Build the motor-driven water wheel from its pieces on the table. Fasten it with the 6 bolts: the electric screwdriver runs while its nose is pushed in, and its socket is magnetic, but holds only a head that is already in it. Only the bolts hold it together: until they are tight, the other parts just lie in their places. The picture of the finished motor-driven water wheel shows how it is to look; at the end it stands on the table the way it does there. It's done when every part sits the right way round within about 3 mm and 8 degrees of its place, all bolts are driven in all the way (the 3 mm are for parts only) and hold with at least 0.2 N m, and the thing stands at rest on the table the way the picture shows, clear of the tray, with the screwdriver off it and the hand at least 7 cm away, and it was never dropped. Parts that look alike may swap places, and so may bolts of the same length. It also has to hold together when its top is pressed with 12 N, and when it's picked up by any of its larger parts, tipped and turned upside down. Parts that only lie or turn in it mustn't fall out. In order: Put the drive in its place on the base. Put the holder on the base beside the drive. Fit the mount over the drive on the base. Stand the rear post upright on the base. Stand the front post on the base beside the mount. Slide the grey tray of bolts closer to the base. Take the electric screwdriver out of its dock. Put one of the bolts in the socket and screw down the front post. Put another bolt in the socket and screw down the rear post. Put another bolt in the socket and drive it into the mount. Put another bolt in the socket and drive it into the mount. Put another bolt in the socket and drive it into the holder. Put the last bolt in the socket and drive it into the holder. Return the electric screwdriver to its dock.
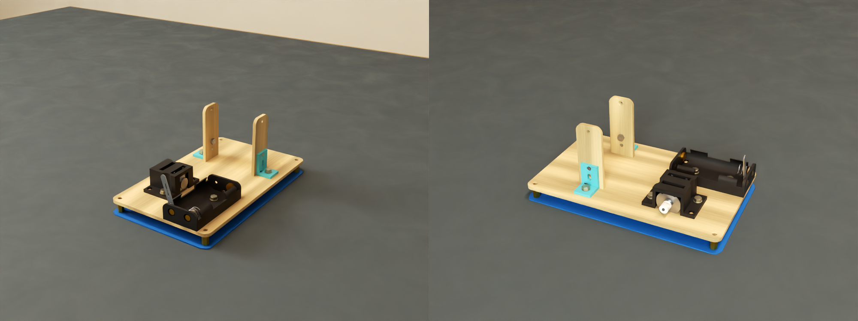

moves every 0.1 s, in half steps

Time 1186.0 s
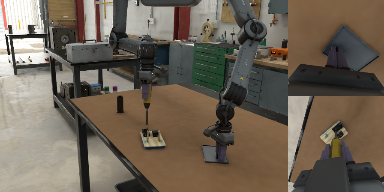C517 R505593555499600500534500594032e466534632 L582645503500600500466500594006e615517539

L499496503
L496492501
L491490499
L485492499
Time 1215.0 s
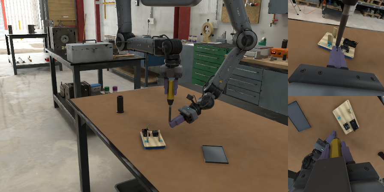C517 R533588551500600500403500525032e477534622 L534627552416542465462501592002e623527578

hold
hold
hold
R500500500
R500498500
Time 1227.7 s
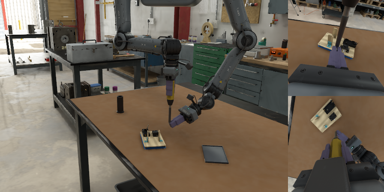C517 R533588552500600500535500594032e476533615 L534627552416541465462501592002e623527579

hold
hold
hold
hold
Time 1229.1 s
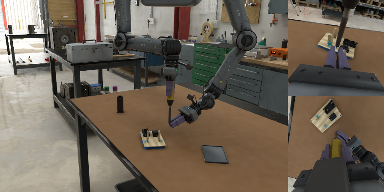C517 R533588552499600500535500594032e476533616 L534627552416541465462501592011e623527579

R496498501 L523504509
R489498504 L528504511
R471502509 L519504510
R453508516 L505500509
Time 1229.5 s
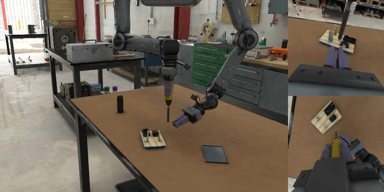C517 R530589553500600500535500594032e474534617 L539628555416541465462501592011e625526580

R430512525502500499500 L479496508499498503500
R417512530 L455492511500496504500
R413518531 L428492513498496507500
R422524530498500501500 L414496511497496508500
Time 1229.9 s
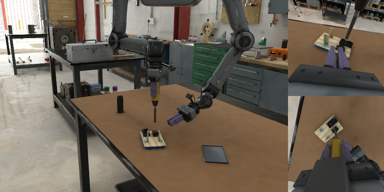C517 R513592559500600501535499594032e466534630 L530626557415538463460500592011e619529583

R443532524 L423506506498496505500
R465538515 L441516503499496503489
R487538505 L464522496
R496532501 L477526491
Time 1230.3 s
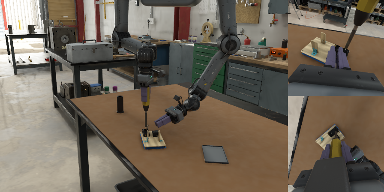C517 R504600563500600500535500594032e470533641 L516629558415535460457501590004e605533586

R502520499 L486522490
R501508497 L490512495
R500502500 L495506498
hold
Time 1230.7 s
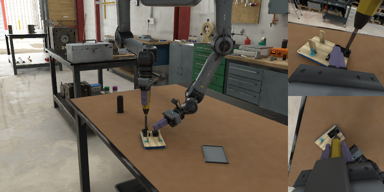C517 R504603563500600500535500594032e473533642 L514633556415535460457501590000e598534586

hold
hold
hold
hold
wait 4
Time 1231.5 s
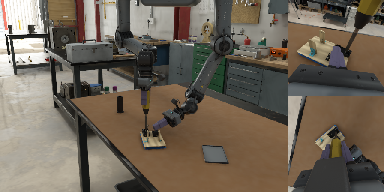C517 R504603563500600500535500594032e473533642 L514633556415535460457501590000e598534586

hold
hold
hold
hold
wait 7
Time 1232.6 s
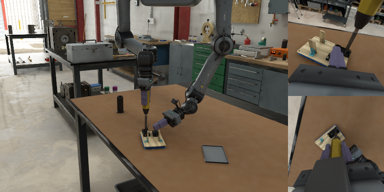C517 R504603563500600500535500594032e473533642 L514633556415535460457501590000e598534586

hold
hold
hold
hold
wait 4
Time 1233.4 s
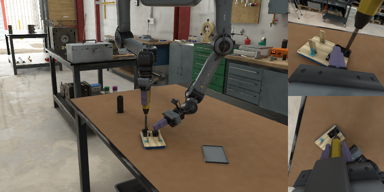C517 R504603563500600500535500594032e473533642 L514633556415535460457501590000e598534586

hold
hold
hold
hold
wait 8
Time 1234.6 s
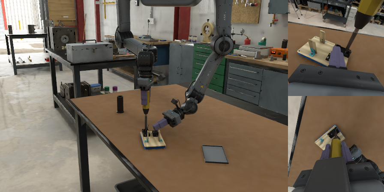C517 R504603563500600500535500594032e473533642 L514633556415535460457501590000e598534586

hold
hold
hold
hold
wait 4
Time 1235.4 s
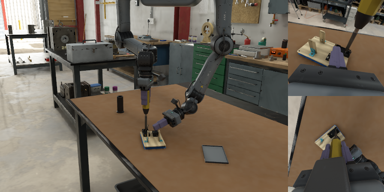C517 R504603563500600500535500594032e473533642 L514633556415535460457501590000e598534586

hold
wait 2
R497500499 L500504500
L498506501
R498500501 L498508501
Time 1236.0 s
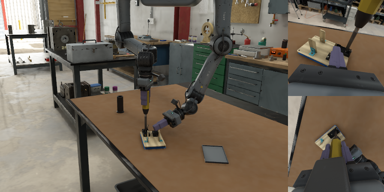C517 R504604563500600500535500594032e474533642 L514633556415535460457501590000e596534586

R498502501 L498508501
L500506500
R499502498
R501504497
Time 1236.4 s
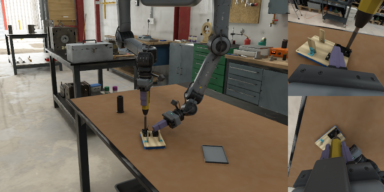C517 R503604563500600500535500594032e475533642 L513634556415534460457501591000e594534586

hold
R500502500
hold
R500500500
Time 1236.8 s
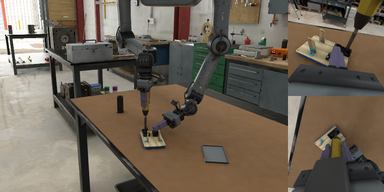C517 R503605563500600500535500594032e475533642 L514634556415534460457501590000e594534586

hold
hold
hold
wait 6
R500500500
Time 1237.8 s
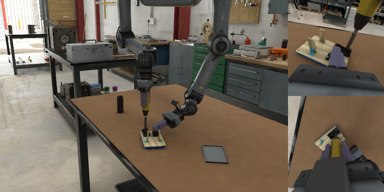C517 R503605563500600500535500594032e475533642 L513634556415534460457501590000e594534586

R500504500
R500504500
R500504500e494500500
R499506498
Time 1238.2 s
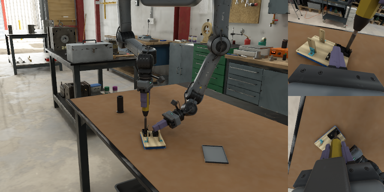C517 R503606563501600501534499594032e475533642 L513634556415534460457501590000e594534586

R500508500498500501500
R500510500
hold
R500508500
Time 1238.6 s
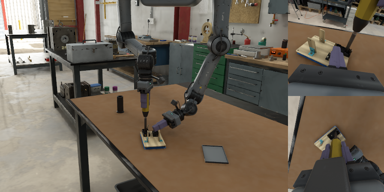C517 R503607562500600501534499594032e476533642 L513634556415534460457501590000e594534586

hold
R500508500
hold
hold
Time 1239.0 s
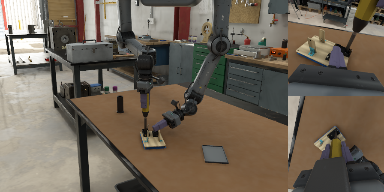C517 R503607562500600501535499594032e476533642 L513634556415534460457501590000e594534586

hold
R498508501
hold
hold
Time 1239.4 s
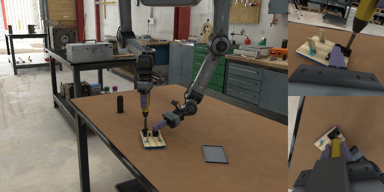C517 R504607563500600501534499594032e476533643 L513634556415534460457501590000e594534586

hold
R500508500
hold
R498508501
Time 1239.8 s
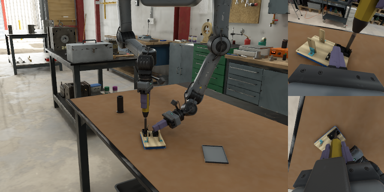C517 R504608562500600501534499594032e476533642 L513634556415534460457501590000e594534586

hold
hold
R500508500
hold
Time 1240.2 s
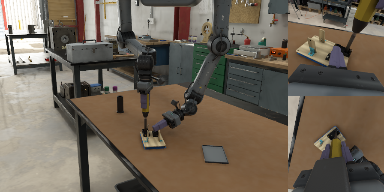C517 R504608563500600501534499594032e476533643 L513634556415534460457501590000e594534586

hold
R500508500
hold
R500508500
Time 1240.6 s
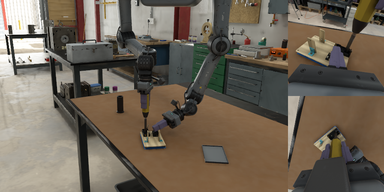C517 R504608562500600501535499594032e476533642 L513634556415534460457501590000e594534586

hold
hold
R500508500
hold
